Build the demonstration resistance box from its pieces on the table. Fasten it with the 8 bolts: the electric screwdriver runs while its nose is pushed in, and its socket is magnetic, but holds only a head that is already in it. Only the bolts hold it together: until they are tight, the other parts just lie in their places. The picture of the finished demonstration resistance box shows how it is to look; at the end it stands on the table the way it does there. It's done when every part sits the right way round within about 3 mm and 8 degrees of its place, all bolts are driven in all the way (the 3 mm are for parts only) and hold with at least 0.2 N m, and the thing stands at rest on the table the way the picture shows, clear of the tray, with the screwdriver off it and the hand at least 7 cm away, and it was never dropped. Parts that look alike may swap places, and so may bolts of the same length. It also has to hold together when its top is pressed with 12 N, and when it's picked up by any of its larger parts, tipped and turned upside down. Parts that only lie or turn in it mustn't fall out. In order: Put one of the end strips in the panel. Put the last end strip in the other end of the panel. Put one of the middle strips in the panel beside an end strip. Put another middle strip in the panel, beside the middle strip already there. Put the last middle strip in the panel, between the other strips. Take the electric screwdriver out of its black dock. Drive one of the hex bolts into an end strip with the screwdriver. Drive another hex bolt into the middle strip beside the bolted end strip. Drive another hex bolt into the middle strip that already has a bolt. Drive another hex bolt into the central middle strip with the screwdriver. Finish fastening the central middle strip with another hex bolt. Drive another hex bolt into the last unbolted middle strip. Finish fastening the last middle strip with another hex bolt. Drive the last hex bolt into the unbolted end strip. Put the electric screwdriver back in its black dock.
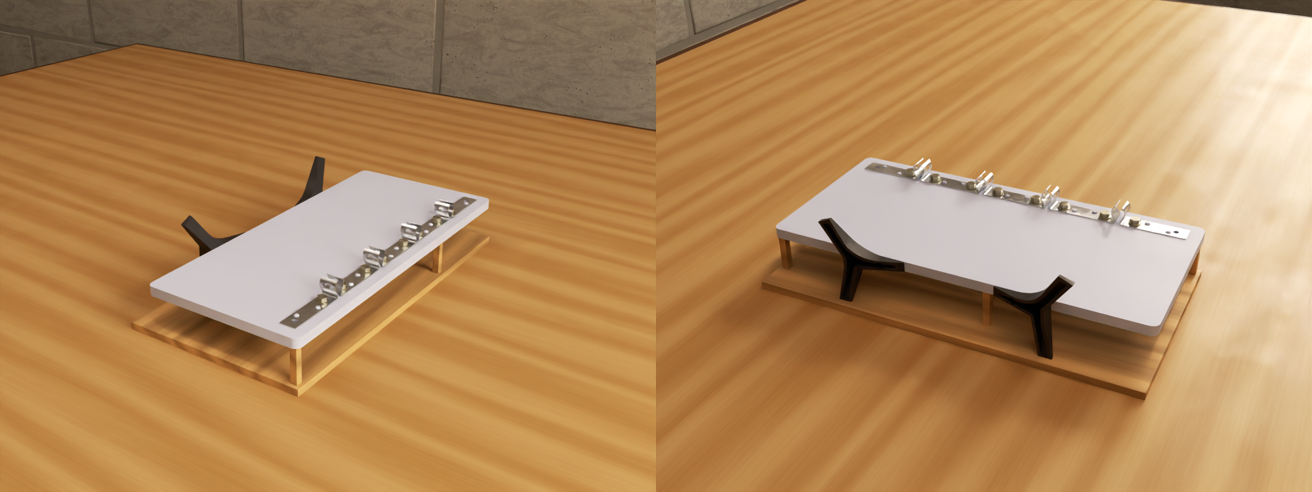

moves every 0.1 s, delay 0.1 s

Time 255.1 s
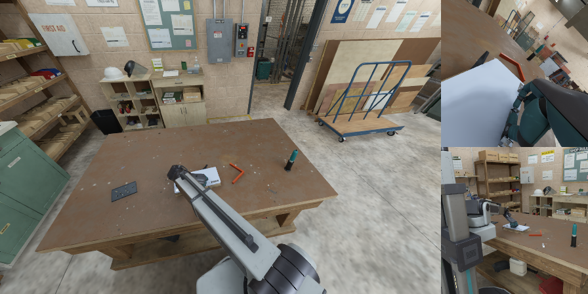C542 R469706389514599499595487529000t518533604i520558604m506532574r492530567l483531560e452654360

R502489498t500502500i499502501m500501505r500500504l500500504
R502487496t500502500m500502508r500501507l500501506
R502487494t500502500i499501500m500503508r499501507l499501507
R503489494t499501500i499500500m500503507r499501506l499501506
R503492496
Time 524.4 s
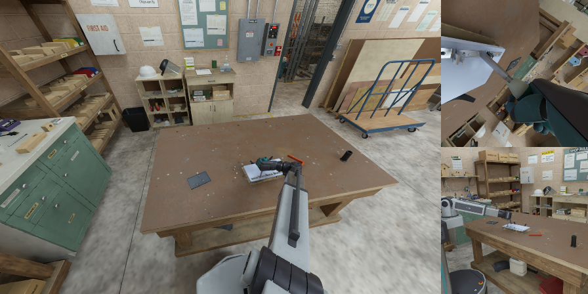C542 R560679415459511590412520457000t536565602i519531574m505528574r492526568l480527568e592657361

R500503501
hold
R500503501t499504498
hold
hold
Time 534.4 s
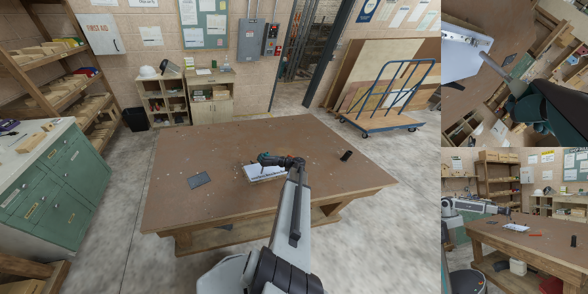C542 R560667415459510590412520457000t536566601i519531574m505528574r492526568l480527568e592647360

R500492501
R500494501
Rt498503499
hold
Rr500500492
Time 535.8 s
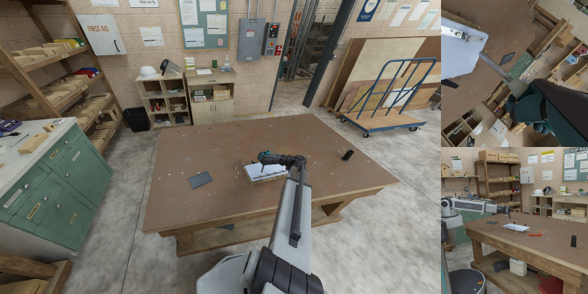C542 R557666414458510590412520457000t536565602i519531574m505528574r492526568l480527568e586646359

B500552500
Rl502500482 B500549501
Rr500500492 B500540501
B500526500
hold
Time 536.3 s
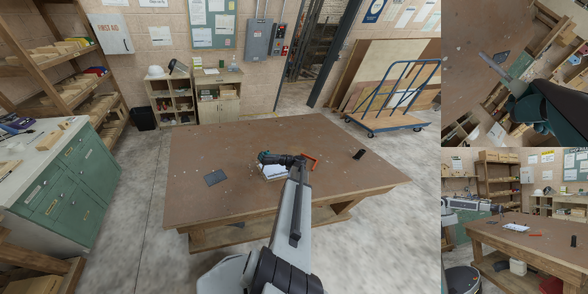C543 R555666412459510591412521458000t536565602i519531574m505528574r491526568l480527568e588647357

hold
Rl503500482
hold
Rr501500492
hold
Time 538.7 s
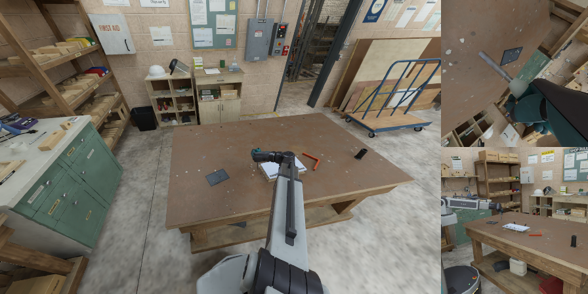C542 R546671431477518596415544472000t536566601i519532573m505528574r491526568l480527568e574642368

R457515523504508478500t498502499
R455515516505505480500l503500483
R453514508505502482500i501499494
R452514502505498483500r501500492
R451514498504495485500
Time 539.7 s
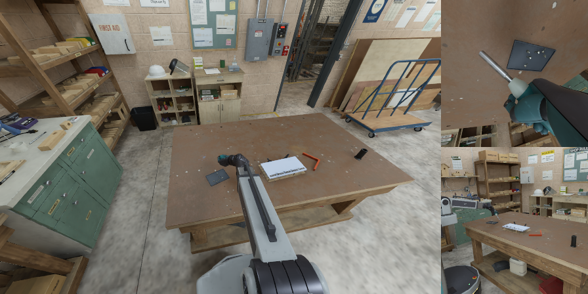C542 R499685431476513596451584477000t536565601i519532573m505528574r492526568l480527568e524648365

R458511481499488492500
R460511479499488492500i500498494
R461511477498487492500l502500483
R461511474497487492500
R463512472497487492500
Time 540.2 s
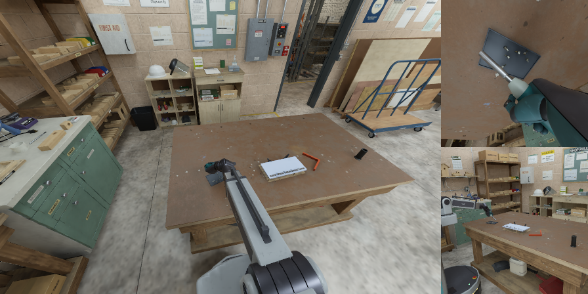C542 R476692418458519589470589467000t536565601i519531573m505528574r492526568l480527568e509649359

R467513474497488493500
R473515477498490494500
R480514483498492496500i501499494
R488513489498495497500
R494511494t498503499
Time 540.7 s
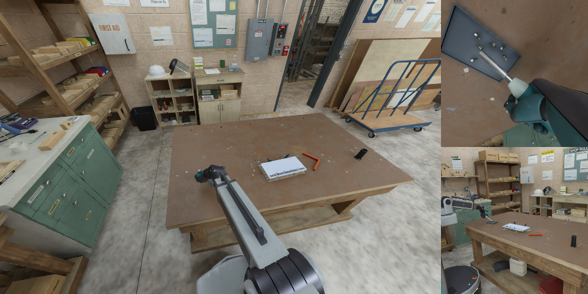C542 R462700406446526580485591461000t536565601i519531573m505528574r492526568l480527568e499653354

R499508498499499499500
R501504501l503500483
Rr499500492
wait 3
Rr500501492
hold
hold
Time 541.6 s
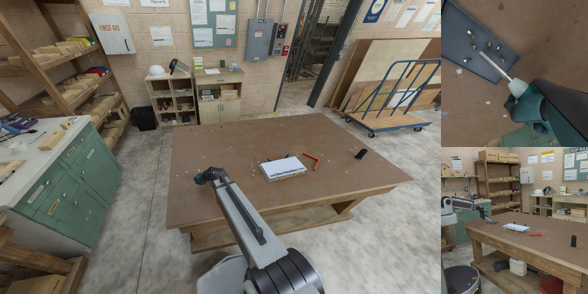C542 R462702406446526580486591460000t536565602i519532573m505528574r492526568l480527568e499655354

hold
Rt499503498i502499494r501500492
hold
hold
hold
hold
Ri501499494
hold
Rl503501484
Ri500499494r500500492
hold
hold
Rl502500484
hold
Rt498503499
hold
hold
Rr499500493
hold
hold
hold
hold
Rr500500493
hold
hold
Rr501501493
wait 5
Rt497503498
Rl503501484
Rr500500492
Rt498503498
Ri501498495
hold
hold
hold
hold
Rl502500484
hold
Rt499502499i502499494
Rr499500492
hold
hold
Ri501499494
hold
Rr500500493
hold
hold
Rr501500493
Ri500499494
hold
hold
Rl503501484
hold
hold
hold
hold
R502501502
R503503503i501499494r500500492
R504505505500501500500
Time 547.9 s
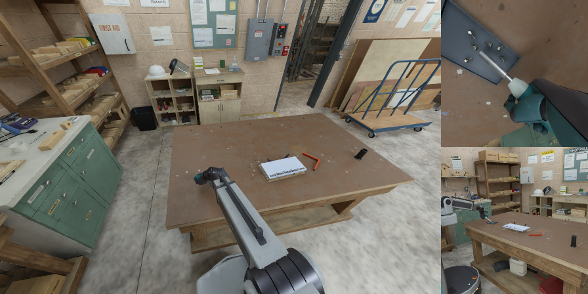C542 R462703407446526580486591461000t536565601i519531573m505528574r492526568l480528568e499655354

R505505506500502500500t498503499l502500484
R506504506
R507503505499501499500
R508501505
R509500505
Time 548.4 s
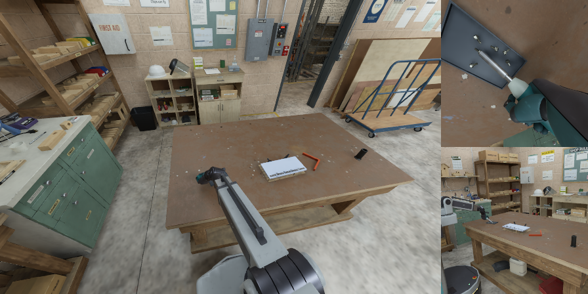C542 R465705410447526581485591461000t536565602i519531573m505528574r492526568l480527568e501657356

R509499506
R510500506500500499500r499500492
R508502505501500497500
R506505504503500495500
R504507503504500493500
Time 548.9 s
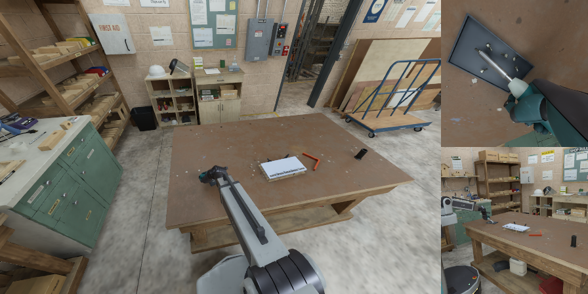C542 R469706412448526581489592463000t536565602i519531573m505528574r491526568l480527568e503658358

R503508501504501492500
R502509501504501492500r500500493
R503508501503500492500
R503507502502500494500
R503505502502500496500r501500492
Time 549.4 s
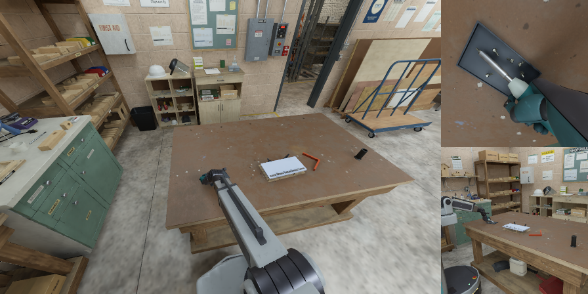C542 R471710413452526584501595470000t536565602i519531573m505528574r491526568l480527568e500661356

R504503503
R505501503
R505500503
R504500502
R503500502
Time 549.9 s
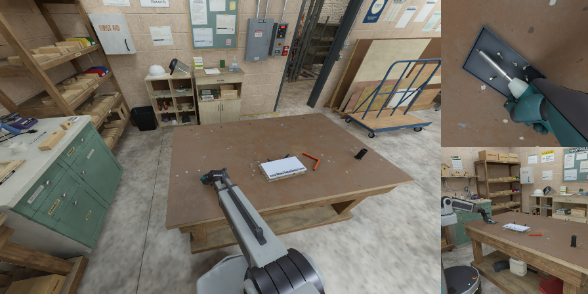C542 R473711414452526584503596472000t536565602i519531573m505528574r492526568l480527568e501662357

R503500502
R502499502l503501484
R501499502
Rr500500493
hold
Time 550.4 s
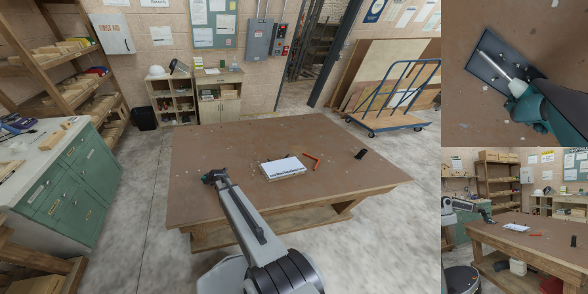C542 R473711415452526584503596472000t536565602i519531574m505528574r491526568l480527568e501662357

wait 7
Rl502500485
hold
hold
hold
hold
Ri501499495
hold
Rr499500493
Rt498503498
hold
hold
Rr500500493
hold
hold
hold
Rr501500493
hold
hold
hold
hold
hold
Rl503501484
hold
hold
hold
hold
Rt498502499
Rr500500493
hold
Ri501499494
hold
Rl502500485
hold
Rr499501492
R500500500
R499499499t499503499
R498495499498500502500
R497491499497500503500
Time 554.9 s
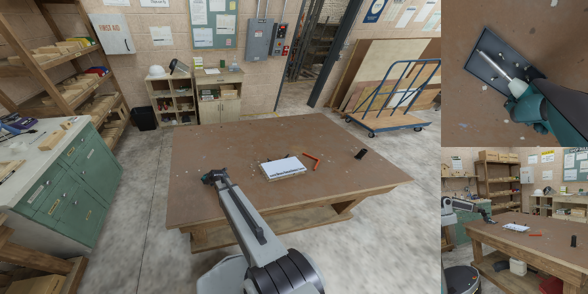C542 R472710414452527584501595470000t536565602i519532574m505528574r491526568l480527568e501661357

R496487499497500505500
R496483498497500506500r500500493
R497481498496500506500
R497481498496500505500
R497487499t498503498
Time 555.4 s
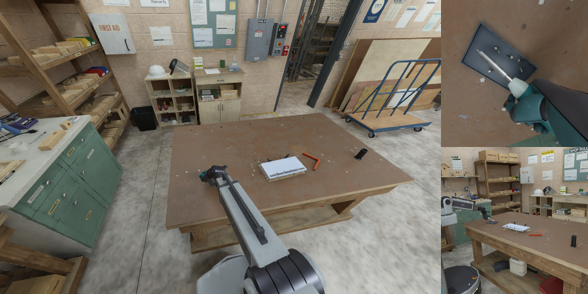C542 R470702413450527582492593465000t536565602i519532574m505528574r491526568l480527568e502654357

R498492500499500502500r501500492
R499497500
hold
hold
hold
hold
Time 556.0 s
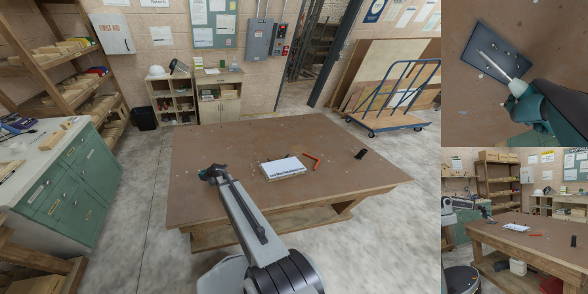C542 R469700413449526582490593465000t536565602i519532573m505528574r492526568l480528568e502653357

hold
hold
hold
hold
Rr500500493l503501484
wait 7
Rl502500485
Rr499500492
hold
Ri500498494
hold
hold
Rt498502499
Rr500500493
hold
Rt498503499r501500493
Ri501499494
hold
hold
hold
hold
hold
hold
Rt498503498r500500492
hold
hold
Ri502499495
hold
hold
hold
Ri501499494l503501484
hold
hold
hold
hold
hold
Rt498503498
hold
hold
Ri500499494l502500485
hold
hold
hold
hold
Ri501499494
hold
Rt499503499
hold
hold
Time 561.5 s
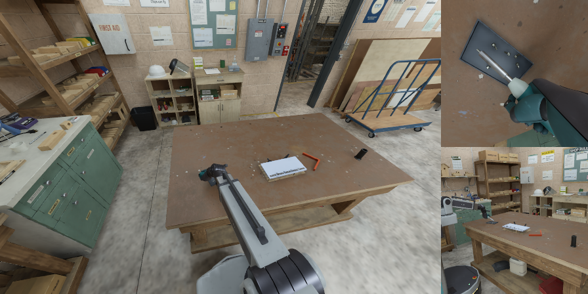C542 R469700413449526582490593465000t536565602i519532573m505528574r492526568l480527568e502653357

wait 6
R501499501
R505498504499501500500
R510497507498502501500
R518495513497504503500t498503499
R526492519497507505500r499500492
R533489523496509506500
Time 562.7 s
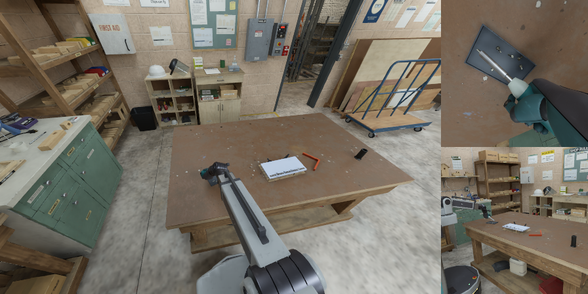C542 R475698417452527584485592463000t536565602i519532573m505528574r492526568l480527568e508651362

R538488525496510507500t498503498
R542488526496510507500
R543488525496509507500
R543487523496509508500r500500493l503501484
R544488521496509508500
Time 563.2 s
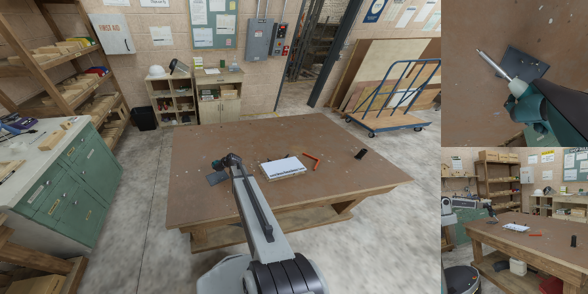C542 R496692430463527589467585460000t536565602i519532573m505528574r491526568l480527568e525647373

R545488520496509508500
R546488519496509509500r501500492
R547488516496508509500i502498494
R547488513496507510500
R548488511496506510500
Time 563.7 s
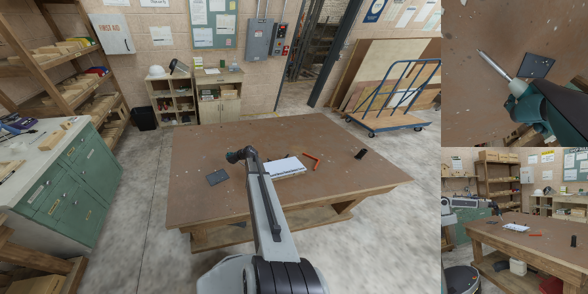C542 R523685440473529592445573461000t536565602i519531574m505528574r492526568l480528568e547644381

R548488509496506511500
R549488506496505511500i501499494
R549488503497504511500
R549488500497503512500r500500493
R549488498497502513500l502500485
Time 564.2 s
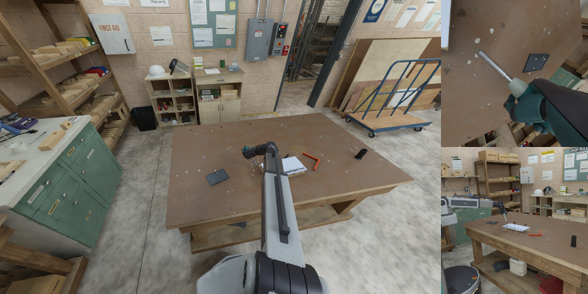C542 R547679443474529592429559462000t536565602i519531574m505528574r492526568l480528568e573642384

R549489495498501513500
R549490492499500513500
R548490489500499513500i500499494
R548490487500499512500
R547491484501498512500
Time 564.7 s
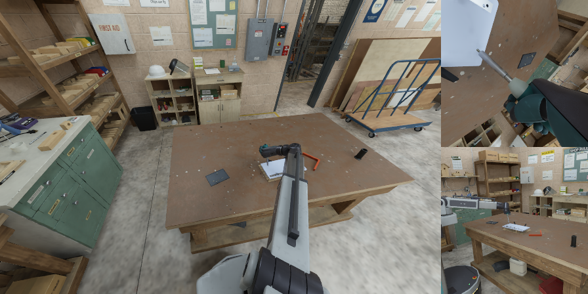C542 R576673438467523592416537461000t536565602i519531573m505528574r492526568l480527568e602644382

R546491481502497512500
R542493481502497511500
R537496481502497509500
R528500484502497507500r499500493
R518503489502498504500
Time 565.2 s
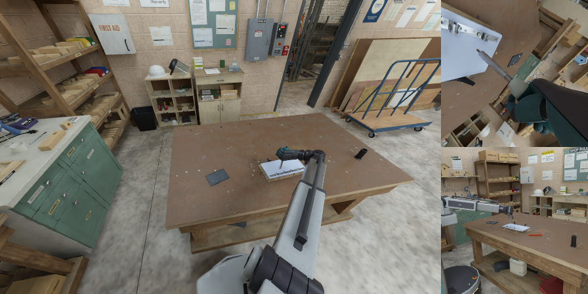C542 R599668426459512590412522457000t536565602i519531573m505528574r492526568l480527568e628648373

R509505495501499502500
R503505499i501499494
Rl503501485
hold
R499500500r500501493
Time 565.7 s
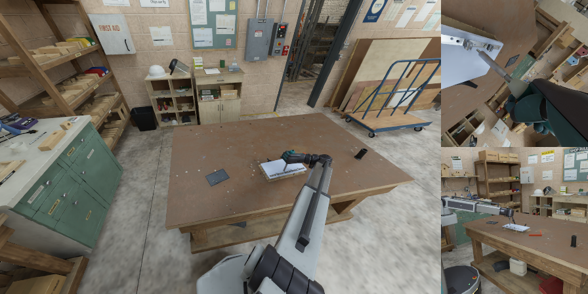C542 R602670424458510590412521457000t536565602i519531573m505528574r491526568l480528568e630650372

hold
hold
hold
Rr501500493l502500485
Rt498502498
hold
hold
Rr500500493
hold
hold
hold
Rt498502500
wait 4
Ri502499495
hold
hold
Rr499500493
hold
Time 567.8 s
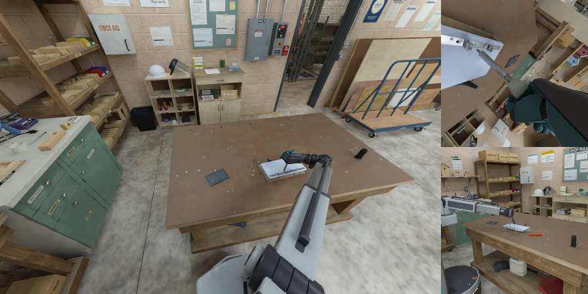C542 R602670424458510590412521457000t536565602i519531574m505528574r491526568l480527568e630650372

Ri501499495
Rt498503498
Rr500500493
hold
hold
hold
Ri500499494l503501484
hold
Rr501500493
Rt499503499
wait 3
R499501501
R499503501i501498495l502500485
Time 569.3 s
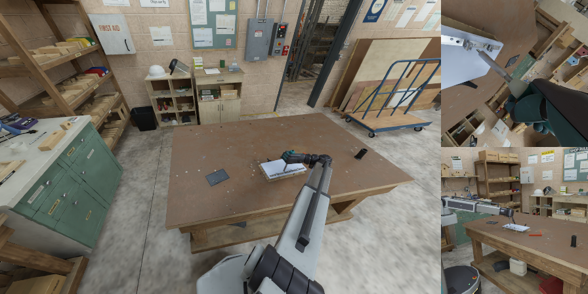C542 R602670424458510590412521457000t536565602i519532573m505528574r492526568l480528568e630651372

R499505501
R499507501r500499493
R499508501
R499507501
R499506500
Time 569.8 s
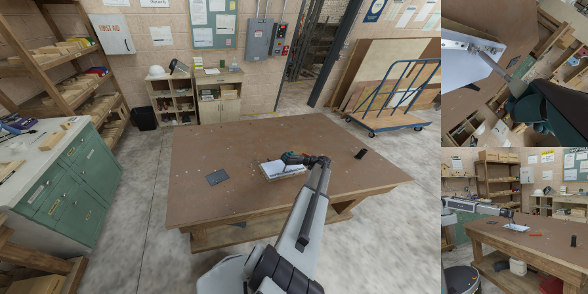C542 R602674424458510590412521457000t536565602i519531574m505528574r492526568l480527568e630654372

R499504500
R500502501
R500502501499500500500t498503498r500500494
Ri501499494
hold
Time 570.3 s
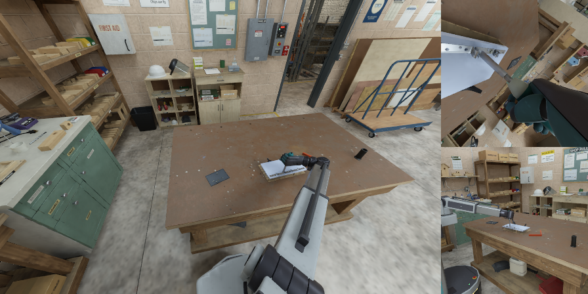C542 R602675424458510590412521457000t536566601i519531573m505528574r491526568l480527568e630655372

hold
hold
Rr499500494
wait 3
Rr500501494
Rt498502499
hold
R499502501
R499505501
R499506502
R499506502r501500494
R499505502
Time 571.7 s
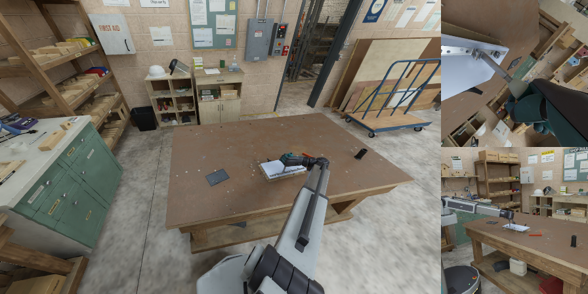C542 R599678427458511590412521457000t536565602i519531573m505528574r491526568l480527568e628657375

hold
R500504501l503501484
hold
Rt498503499
hold
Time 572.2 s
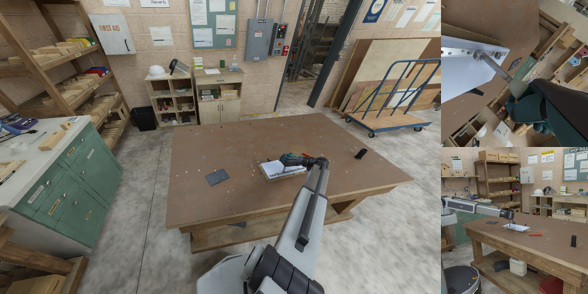C542 R599679427458512590412521456000t536565602i519531573m505528574r492526568l480528568e628657376

hold
hold
Rr500500493
R499504501l502500484
hold
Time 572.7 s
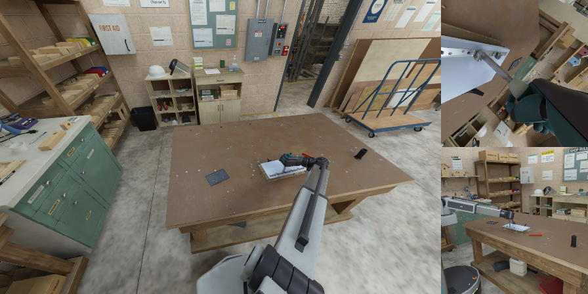C542 R599679427458512590412521456000t536565602i519531573m505528574r492526568l480528568e628658376

hold
hold
R500503500i501500495
Rt498504498
hold
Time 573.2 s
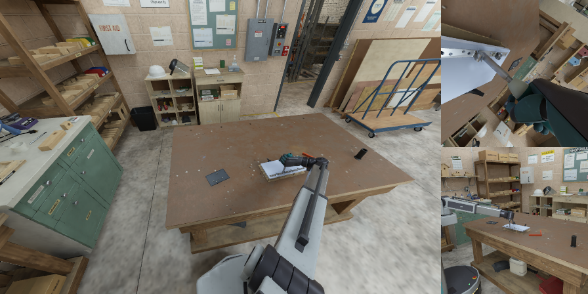C542 R599679427458512590412521456000t536565602i519532574m505528574r492526568l480527568e628658375

R500503501
Rl503501484
hold
hold
Ri501499494
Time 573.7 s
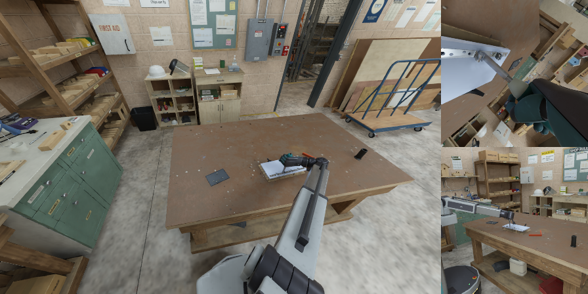C542 R599679427458512590412521456000t536565602i519532574m505528574r492526568l480527568e628658375

hold
R500504501
hold
hold
hold
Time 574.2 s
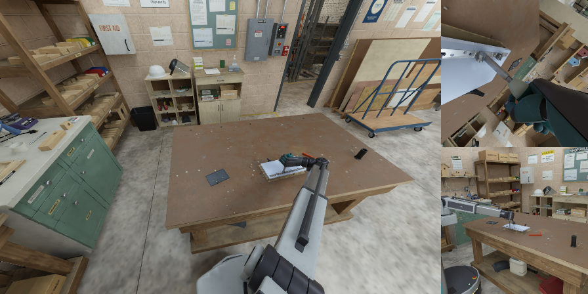C542 R599679427458512590413521456000t536565602i519532574m505528574r492526568l480528568e628658376

Ri501498494
Rt498503498
hold
hold
hold
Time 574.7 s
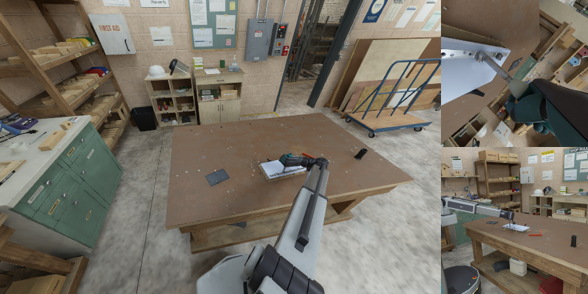C542 R599679427458512590412521456000t536565602i519531574m505528574r492526568l480528568e628658376

hold
hold
Rl502500484
hold
hold
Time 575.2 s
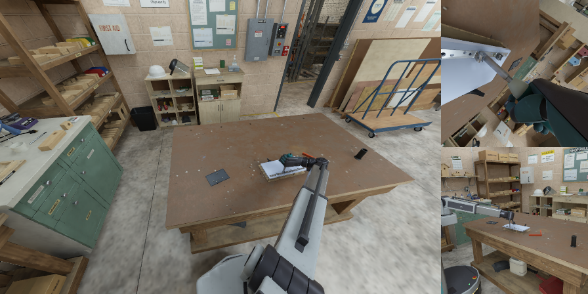C542 R599679427458512590412521456000t536565602i519531574m505528574r492526568l479528568e628658376

hold
hold
R500497500
R500484500l503500484
R500476500
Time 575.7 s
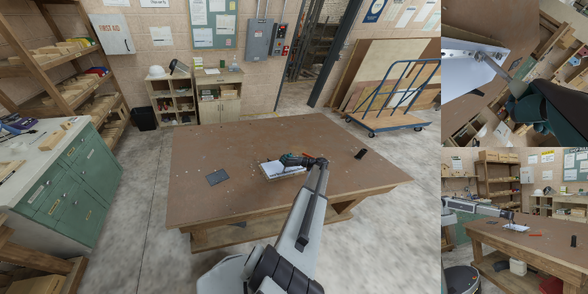C542 R599677427458512590412521456000t536565602i519531574m505528574r492526568l480528568e628656375

R500477499t499502499l503500483
R499484500
Rr500499494
hold
hold
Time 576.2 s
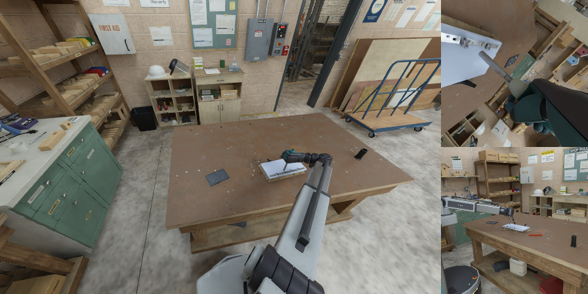C542 R599670426458511590412521457000t536565602i519531574m505528574r492526568l480527568e628650374

hold
hold
hold
hold
R500499500r500500493
hold
hold
R499500501
hold
Rt498503498
hold
hold
hold
Ri500499494r500501493
hold
Rt498502499
hold
hold
hold
Ri501499494
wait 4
Rt498502500
hold
hold
hold
Rt498503498
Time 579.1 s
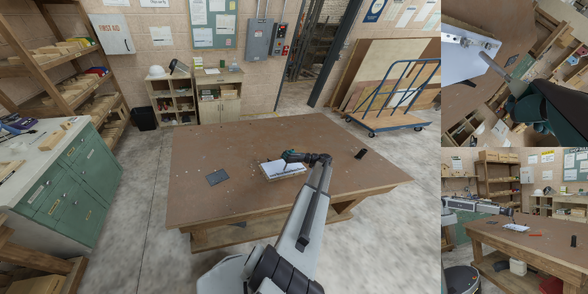C542 R599670426458510590412521457000t536565602i519532574m505528574r492526568l480527568e628650374

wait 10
Rr500500494
Rt498503498i502499494
hold
hold
hold
hold
hold
Ri501499493
hold
hold
hold
hold
Ri500499494
Rt499503499
hold
hold
hold
hold
hold
Rt498503498
Rl503500484
hold
hold
hold
Ri501499494
hold
Rt498503499
hold
hold
hold
hold
R498499501500499499500
R495496503501498496500
R489494505504496492500
R482492508507494487500
R477493510509491483500r501500493
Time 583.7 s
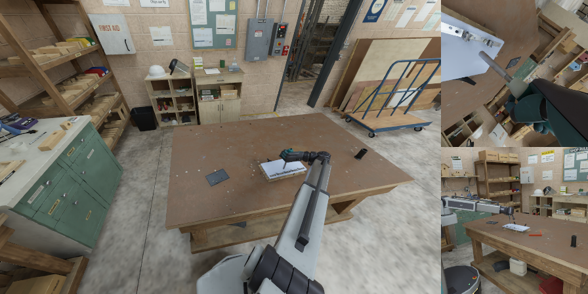C542 R597666426454509588418533454000t536565602i519532574m505528574r492526568l480527568e626645375

R473495510510488480500
R471498510511486479500
R470502509511485479500r500500493
R471505508511484480500
R471507506511483481500l502500484
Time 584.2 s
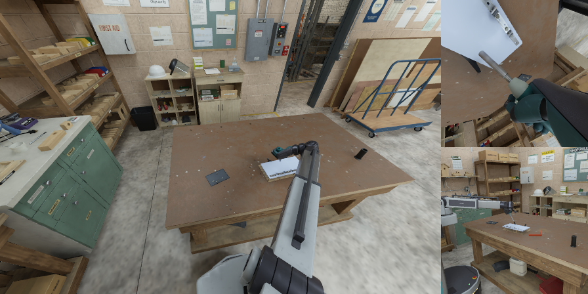C542 R579668432436511576450569448000t536565602i519532574m505528574r492526568l480528568e610638386

R472510504511482482500
R473513502511481483500
R473514500510480483500
R473515499510479484500
R475515498509478485500
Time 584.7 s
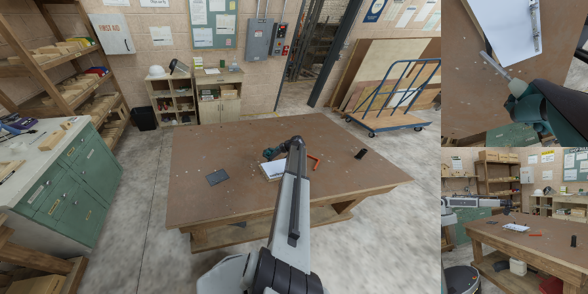C542 R564675432417519552493589456000t536565602i519532574m505528574r492526568l480527568e595637393

R477515496508477485500
R477515494508477486500r499500493
R477515493508476487500
R478514492507476488500
R479513490506475489500i502498493
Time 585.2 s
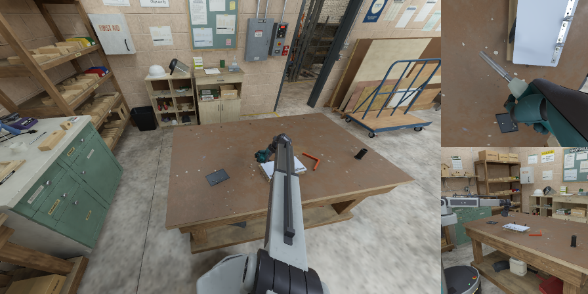C542 R550685426408536513533592479000t536565602i519532574m505528574r491526568l480527568e580638398

R480512489505474489500
R482512489504474489500
R483511488503474490500r500500493l503500484
R484510487503473492500t498502498
R485508486502473492500i501499493
